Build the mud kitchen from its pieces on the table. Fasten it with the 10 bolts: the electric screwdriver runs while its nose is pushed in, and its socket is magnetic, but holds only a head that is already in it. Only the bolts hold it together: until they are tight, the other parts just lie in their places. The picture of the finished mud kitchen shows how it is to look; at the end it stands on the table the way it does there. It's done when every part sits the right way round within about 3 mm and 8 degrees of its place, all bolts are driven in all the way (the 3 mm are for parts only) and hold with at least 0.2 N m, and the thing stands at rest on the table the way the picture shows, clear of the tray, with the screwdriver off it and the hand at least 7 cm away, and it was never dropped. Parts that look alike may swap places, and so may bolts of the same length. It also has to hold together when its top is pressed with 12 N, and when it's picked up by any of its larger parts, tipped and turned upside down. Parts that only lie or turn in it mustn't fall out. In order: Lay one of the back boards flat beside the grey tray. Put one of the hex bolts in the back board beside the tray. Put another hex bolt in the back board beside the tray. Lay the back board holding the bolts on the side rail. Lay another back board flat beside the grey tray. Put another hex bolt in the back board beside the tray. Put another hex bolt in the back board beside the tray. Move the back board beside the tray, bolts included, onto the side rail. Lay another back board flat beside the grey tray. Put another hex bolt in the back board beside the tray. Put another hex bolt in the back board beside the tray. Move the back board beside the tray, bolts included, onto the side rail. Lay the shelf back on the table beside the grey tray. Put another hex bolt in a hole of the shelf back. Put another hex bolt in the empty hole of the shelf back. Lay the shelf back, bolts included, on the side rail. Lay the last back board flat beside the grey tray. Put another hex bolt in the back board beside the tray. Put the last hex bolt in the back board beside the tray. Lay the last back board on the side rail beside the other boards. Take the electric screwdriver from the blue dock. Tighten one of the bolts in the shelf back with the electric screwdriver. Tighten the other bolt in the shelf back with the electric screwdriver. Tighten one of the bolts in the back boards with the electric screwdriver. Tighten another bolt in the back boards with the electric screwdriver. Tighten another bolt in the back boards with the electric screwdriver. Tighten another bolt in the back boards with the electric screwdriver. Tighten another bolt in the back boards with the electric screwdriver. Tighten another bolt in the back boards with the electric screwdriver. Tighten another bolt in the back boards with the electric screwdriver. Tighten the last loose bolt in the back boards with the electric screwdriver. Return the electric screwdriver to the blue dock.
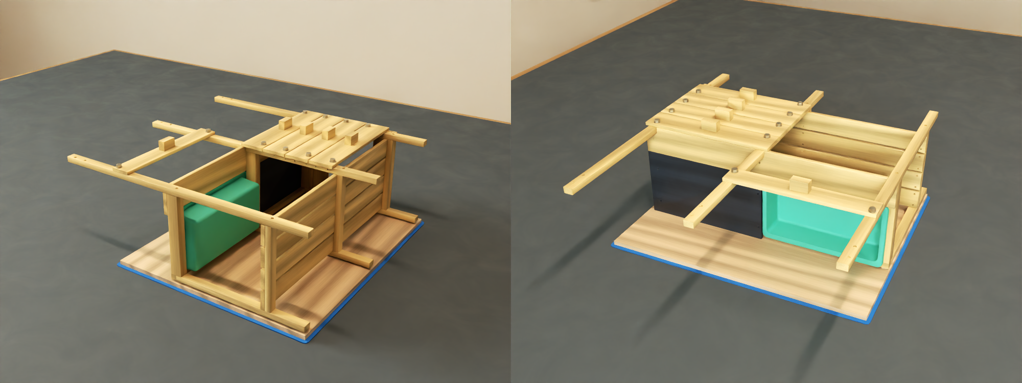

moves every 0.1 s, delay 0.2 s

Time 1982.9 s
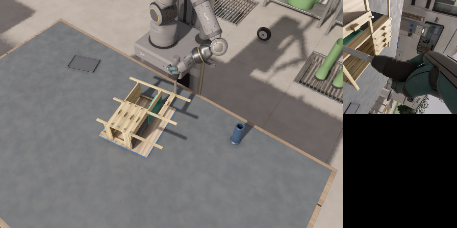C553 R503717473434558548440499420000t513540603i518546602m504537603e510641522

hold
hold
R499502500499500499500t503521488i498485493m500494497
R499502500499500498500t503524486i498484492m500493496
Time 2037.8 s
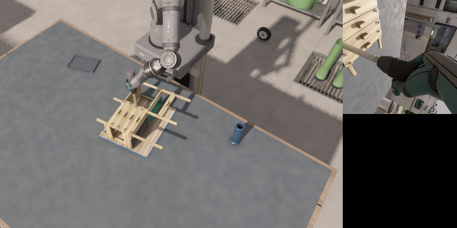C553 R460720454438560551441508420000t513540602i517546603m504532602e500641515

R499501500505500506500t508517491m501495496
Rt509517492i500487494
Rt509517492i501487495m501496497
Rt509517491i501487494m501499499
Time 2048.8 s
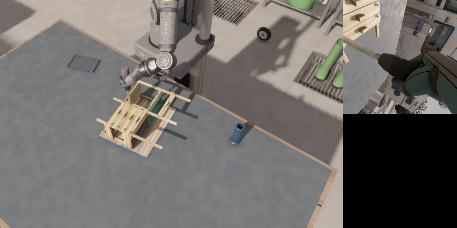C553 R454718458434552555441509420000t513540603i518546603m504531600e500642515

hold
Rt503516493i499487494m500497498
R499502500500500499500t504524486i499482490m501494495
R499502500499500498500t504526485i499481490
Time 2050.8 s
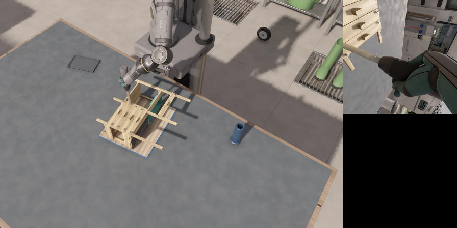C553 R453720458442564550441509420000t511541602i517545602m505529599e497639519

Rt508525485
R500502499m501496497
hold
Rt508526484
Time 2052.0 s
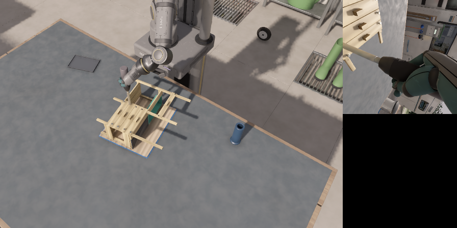C553 R453721458442564550441509420000t512541602i517545602m505529599e497640519

hold
Rm500497498
hold
hold
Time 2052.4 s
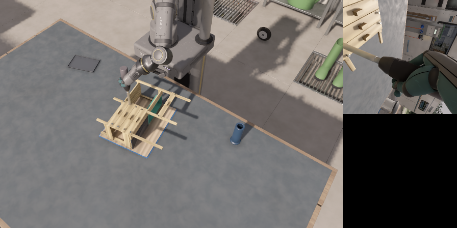C553 R453721458442564550441509420000t512541602i517545602m504529599e497640519

Rt509526484
R500502499498500498500
hold
hold
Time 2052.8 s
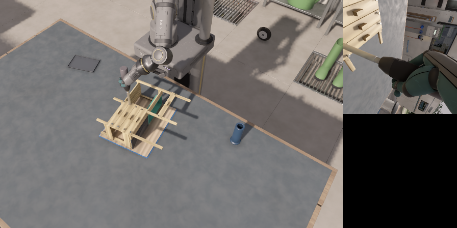C553 R453721458441564550442509419000t512541602i517545602m504530599e497640519

R501502499
hold
hold
R501501498498500498500
hold
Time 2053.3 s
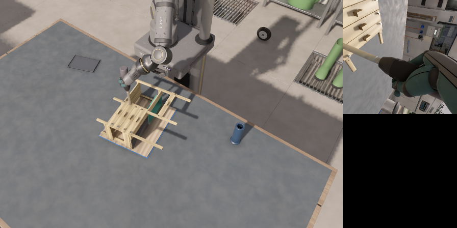C553 R453721458442565549442509419000t512541602i517545602m504530599e497639519

R501502498
hold
R500503498
R500503498498500498500
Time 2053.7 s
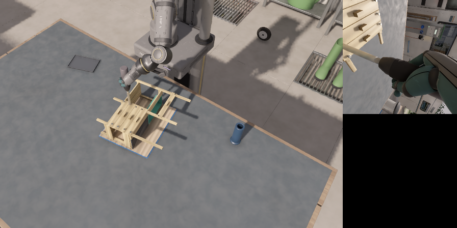C553 R454721458443565549442509419000t512541602i517545602m504530599e497639519

hold
hold
hold
hold
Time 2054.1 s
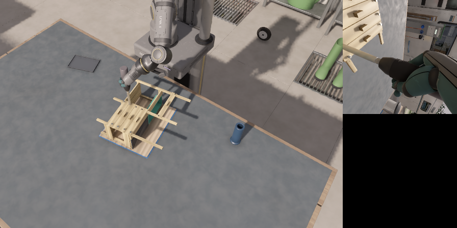C553 R453721458443566549441509419000t512541602i517545602m504530599e497639519

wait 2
Rt509526484
Rm500497498
Rt509524486m500498499
R500502497500499501500t509522488i500484492m500499499
R500501497503499504500t509520490i500486493m500499500
R501501498505500506500t509518491i500487494m501500500
R500500499505500507500t508518491i500488494m500500501
R499501500505500508500i501489495m500501500
R499501500506500508500t508517491i501489495m500499499
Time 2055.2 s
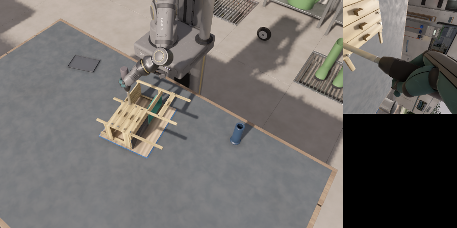C553 R454721458440563550442509419000t512540603i516545602m504530600e498640517

R499501500505500506500t507517492i502489495m500499499
Rt507516493
Rt507515493
Ri500488494m500500501
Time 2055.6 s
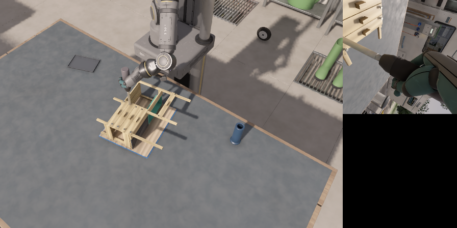C553 R454720458435553554441509420000t513540603i516547603m504530600e500642514

Rt506515493
R498501500
R498492501m500499499
R498482503
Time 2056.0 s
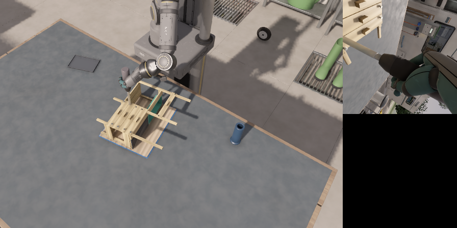C553 R454720458434552555441509420000t514540603i519546602m504531601e500642514

R498482503
Ri498488495
hold
hold
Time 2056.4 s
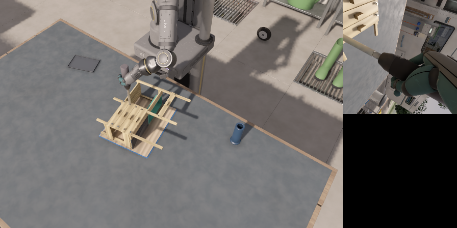C553 R453716458434552555441509420000t514540603i519546602m504531600e499640517

Rt504514493
Ri496488494
hold
hold
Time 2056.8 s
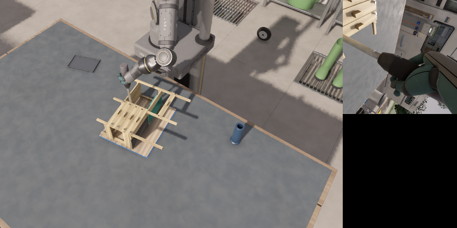C553 R453715458434551555441509420000t515541603i521545603m504531600e499640517

Ri500490496
Ri501491496
hold
Ri501489496
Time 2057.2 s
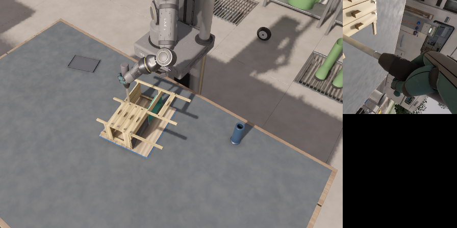C553 R453715458434551555441509420000t513540603i515546603m504530600e499640517

hold
Ri500489495
Rt504514494i499488494
hold
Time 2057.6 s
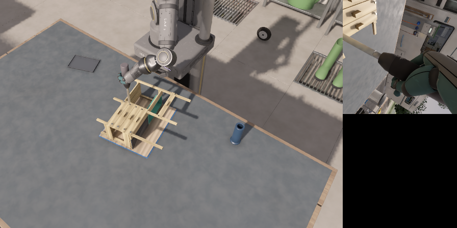C553 R453715458434551555441509420000t514540603i517547603m504530600e499640517

Ri500489495
Rt504515493
Ri501490496
hold
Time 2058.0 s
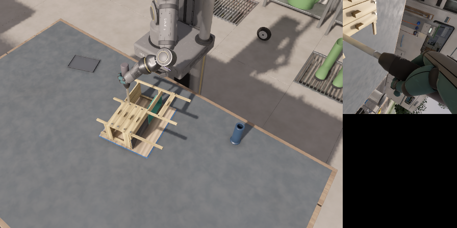C553 R453715458434551555441509420000t514540603i515547603m504530600e499640517

hold
Ri501489495
hold
Rt503514494i500488495
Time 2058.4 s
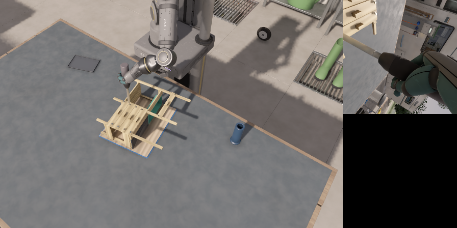C553 R453715458434551555441509420000t514540603i516547603m504531600e499640517

hold
hold
hold
hold
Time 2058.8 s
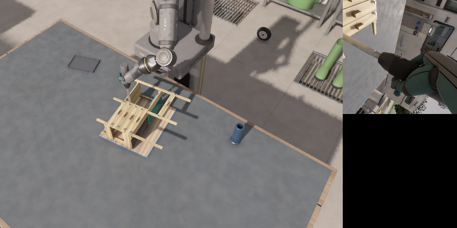C553 R453715458434551555441509420000t514540603i517546603m504531600e499640517

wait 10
Rt502514494
R497499501
R495499501
R490498503500500501500
R486496505
R484496507t503514493
R486497506
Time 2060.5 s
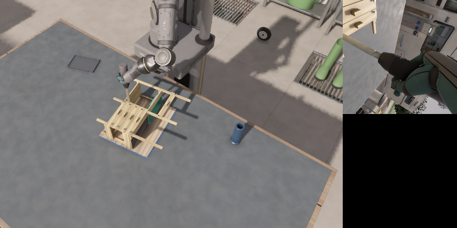C553 R452715459434551555441509420000t513540603i517546603m504531600e498640517

R490500505
R494501503t502514494i499488494
hold
hold
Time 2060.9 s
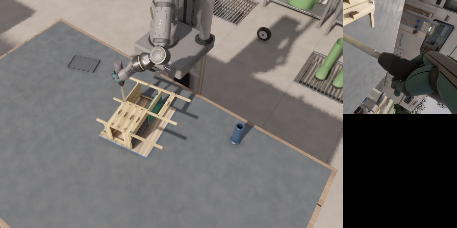C553 R447714461433550555441509420000t513540603i517547603m504531600e497639519

Ri501489495
Rt503515493
hold
hold
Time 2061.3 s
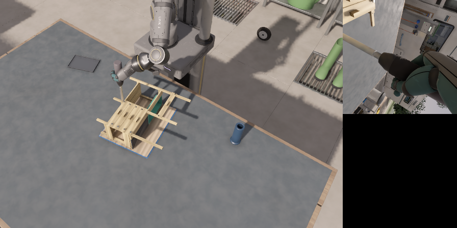C553 R446714461433550555441509420000t513539603i515546603m504531600e497639519

hold
hold
hold
hold
Rt502514494
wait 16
R499501501
R499503501
R499504502
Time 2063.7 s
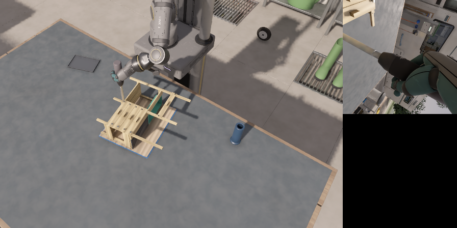C553 R446714461433550555441509420000t513540603i517546603m504531600e497639519

R500504502
R500503501
R500503501
R499503501
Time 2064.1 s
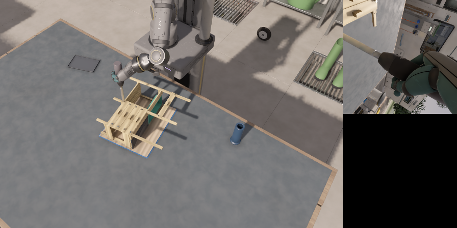C553 R446716462433550555440509420000t513540603i517546603m504531600e497640518

R499503501
R499503500
R499503500
R499504500
